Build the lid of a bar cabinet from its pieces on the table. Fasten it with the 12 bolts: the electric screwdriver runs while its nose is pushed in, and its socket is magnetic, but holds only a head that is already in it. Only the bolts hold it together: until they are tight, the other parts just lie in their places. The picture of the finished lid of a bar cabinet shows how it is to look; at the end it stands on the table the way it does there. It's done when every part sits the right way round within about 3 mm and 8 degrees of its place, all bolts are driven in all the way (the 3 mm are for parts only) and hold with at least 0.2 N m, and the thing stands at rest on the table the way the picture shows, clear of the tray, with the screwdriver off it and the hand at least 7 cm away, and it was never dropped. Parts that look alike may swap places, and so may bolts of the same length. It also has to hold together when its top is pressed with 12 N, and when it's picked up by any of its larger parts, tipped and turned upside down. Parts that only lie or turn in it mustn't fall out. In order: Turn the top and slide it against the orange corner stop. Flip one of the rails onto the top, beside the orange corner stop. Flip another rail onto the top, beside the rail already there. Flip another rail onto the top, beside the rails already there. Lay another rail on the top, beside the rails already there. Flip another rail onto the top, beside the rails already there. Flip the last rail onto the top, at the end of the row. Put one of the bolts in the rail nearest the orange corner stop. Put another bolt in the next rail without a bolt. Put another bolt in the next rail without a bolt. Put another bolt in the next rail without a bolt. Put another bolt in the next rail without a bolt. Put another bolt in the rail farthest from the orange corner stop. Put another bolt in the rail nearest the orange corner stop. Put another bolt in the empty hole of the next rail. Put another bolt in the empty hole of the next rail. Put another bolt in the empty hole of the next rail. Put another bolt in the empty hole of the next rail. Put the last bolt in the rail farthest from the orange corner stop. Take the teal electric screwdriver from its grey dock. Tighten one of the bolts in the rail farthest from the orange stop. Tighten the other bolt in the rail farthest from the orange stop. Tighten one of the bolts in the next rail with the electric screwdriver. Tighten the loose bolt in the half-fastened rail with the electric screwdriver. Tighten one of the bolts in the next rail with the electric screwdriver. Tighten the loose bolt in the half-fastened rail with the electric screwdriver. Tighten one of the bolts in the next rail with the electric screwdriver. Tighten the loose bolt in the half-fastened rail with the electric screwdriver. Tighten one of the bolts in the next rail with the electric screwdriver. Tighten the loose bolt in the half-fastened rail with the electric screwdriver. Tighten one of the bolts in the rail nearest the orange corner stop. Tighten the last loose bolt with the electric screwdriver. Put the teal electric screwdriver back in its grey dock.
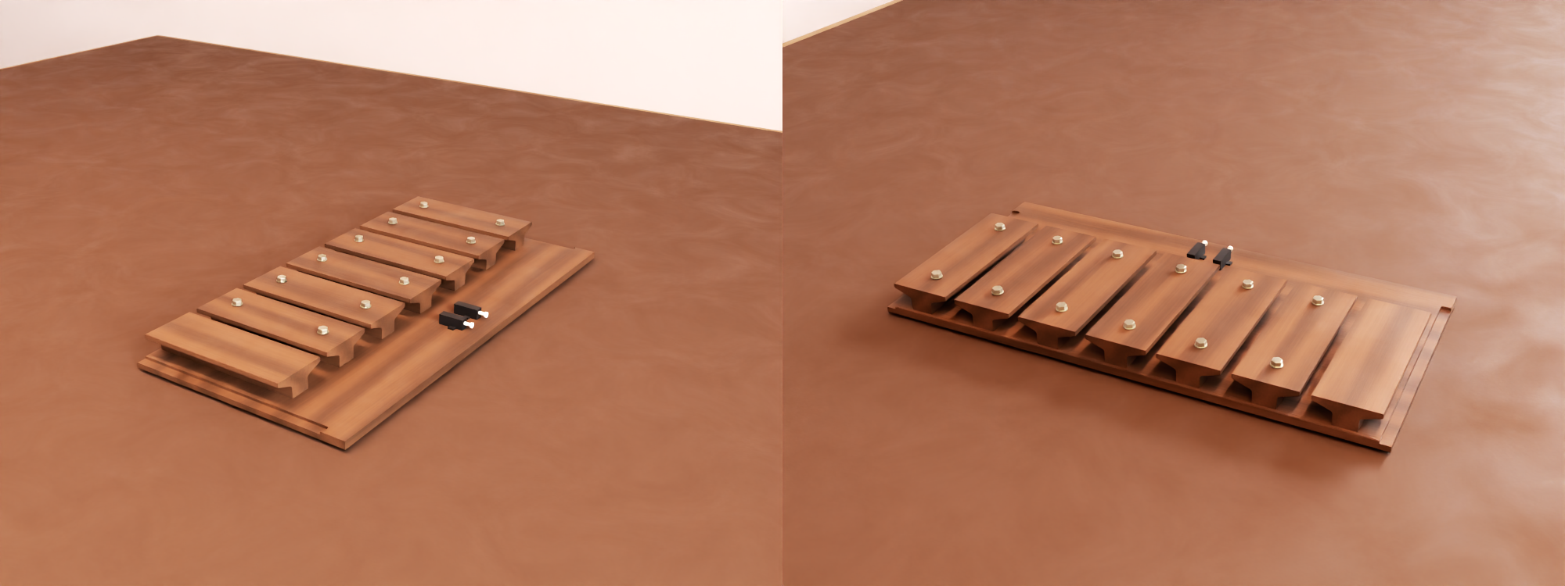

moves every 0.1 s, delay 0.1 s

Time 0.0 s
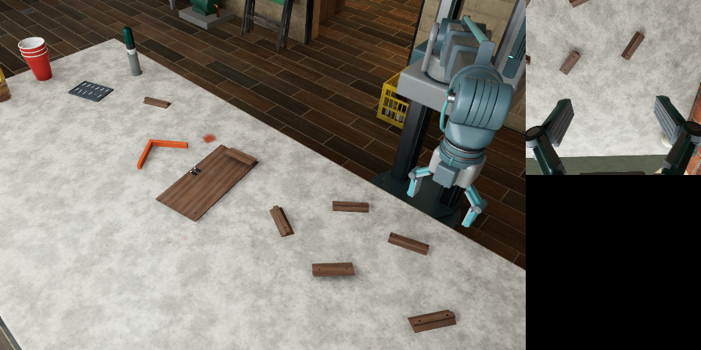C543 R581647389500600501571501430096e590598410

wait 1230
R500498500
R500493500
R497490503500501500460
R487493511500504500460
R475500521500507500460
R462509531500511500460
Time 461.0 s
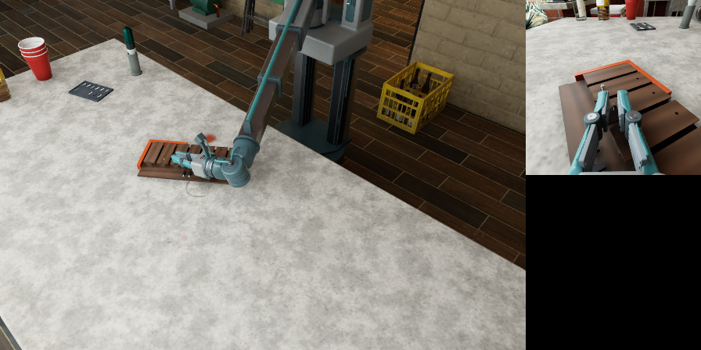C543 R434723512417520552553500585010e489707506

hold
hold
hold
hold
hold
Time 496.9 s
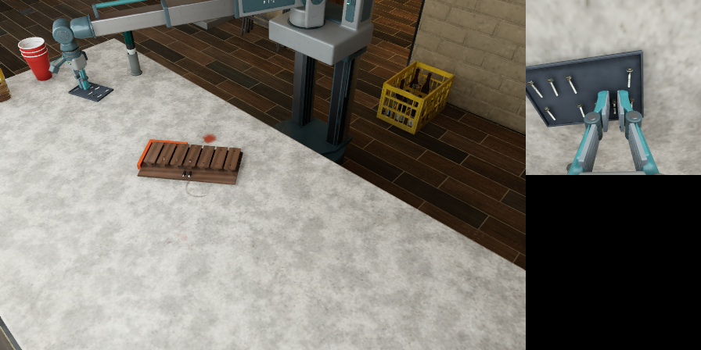C543 R324728630504600504415502553010e345671636

hold
R500502501
hold
R500500500
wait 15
R500500500500500500490
hold
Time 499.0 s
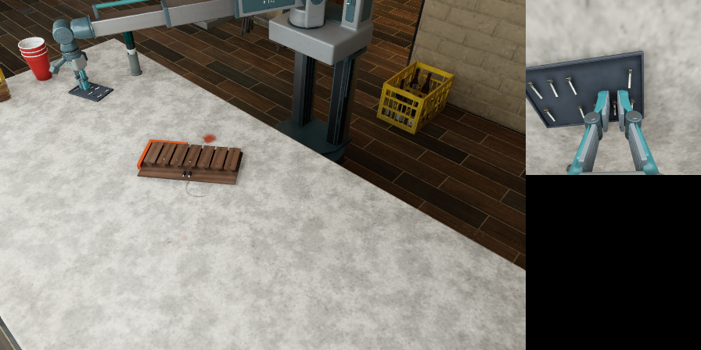C543 R324728630504600504415502553010e345671636

hold
hold
hold
hold
hold
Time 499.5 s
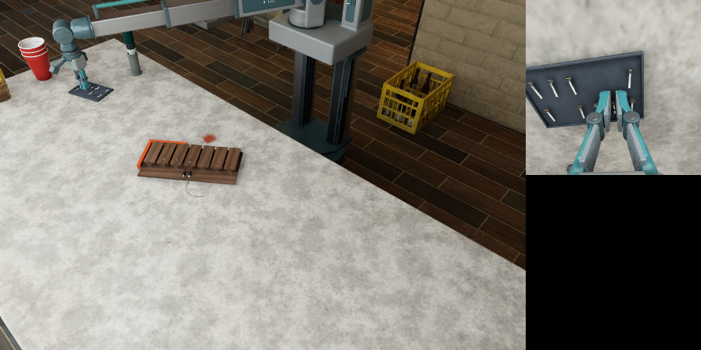C543 R324728630504600504415502553006e345671636

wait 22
R501496500
R503490498499500500500
R512484490496499500500
R526483478492497501500
R538484467488496501500
R546486460485495501500
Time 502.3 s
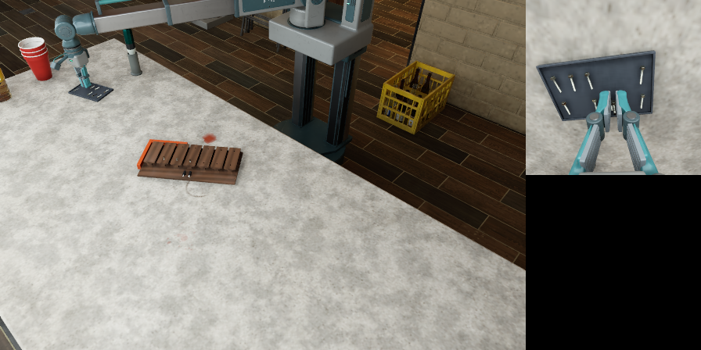C543 R331723625504600497414505550006e353666635

R548488456484495501500
R550490454483495501500
R550491452483495502500
R552492451483495502500
R552493451483495502500
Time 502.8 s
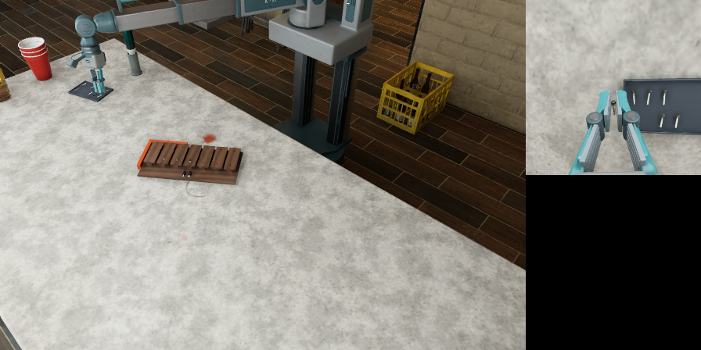C543 R350719608502597476410513543006e369664631

R551495452483496502500
R551495452483496502500
R551494452483496503500
R552494452483495503500
R552494453483495503500
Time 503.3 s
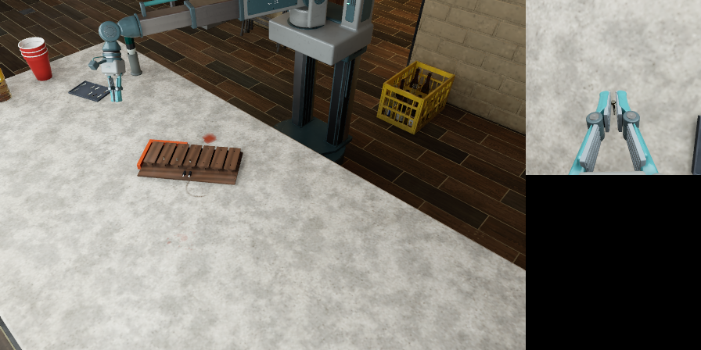C543 R371716587501589454407518533006e391665625

R552495454483495503500
R552497455483496504500
R552498456483496504500
R552498456483496504500
R552497456483496504500
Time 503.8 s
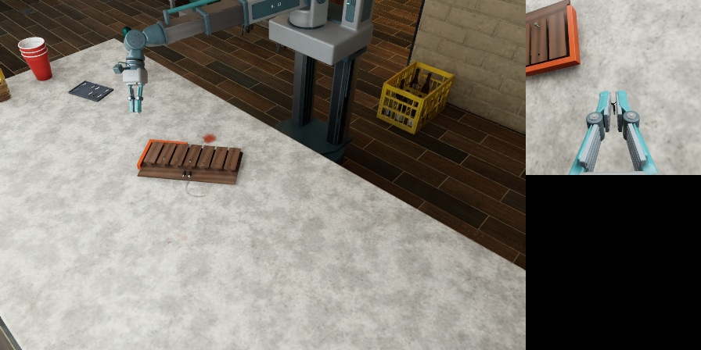C543 R393714568500575434405520522006e412670619

R552497455483497504500
R553498454484497505500
R552498454484497505500
R552499454484497505500
R552499455483497505500
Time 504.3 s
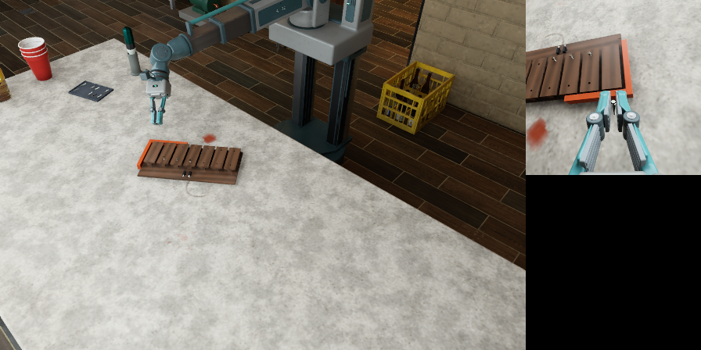C543 R415713549499557418402517513006e433678611

R553499455483498505500
R553499456483498506500
R553500455483498506500
R552501455483498506500
R551504455484498505500
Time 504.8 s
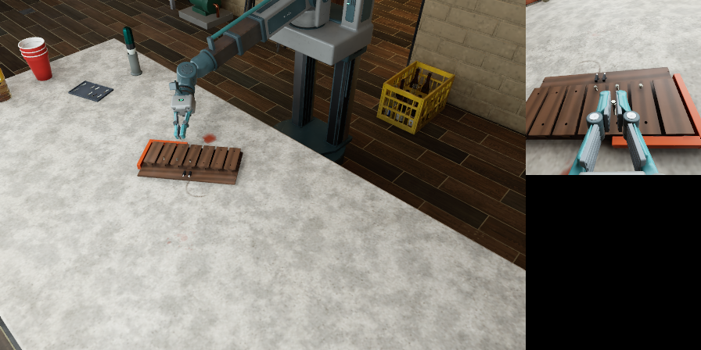C543 R437713530498536407401511507006e453687602

R549507458485499505500
R540511466488499504500
R527515478492499503500
R513513489
R505508496498500501500
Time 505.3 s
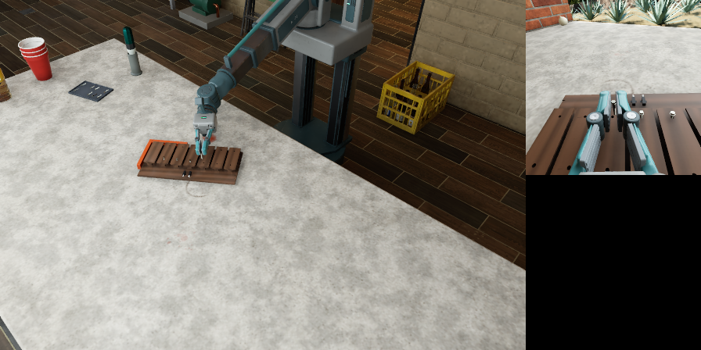C543 R454717515498518402400506504006e469699590

hold
hold
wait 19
R500501499
R500502499499500501500
hold
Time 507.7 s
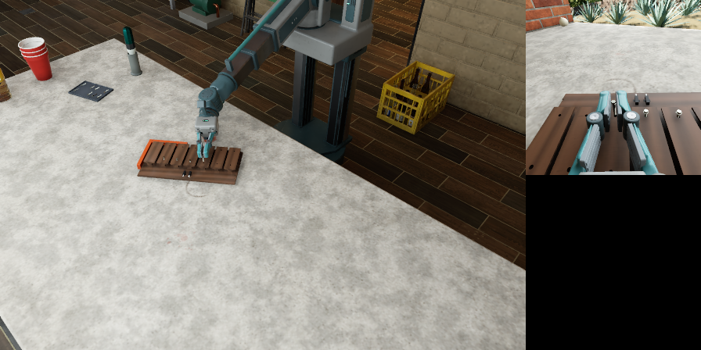C543 R455719515497517402400505504006e470702590

R500503499
hold
R500503500
hold
R500502500
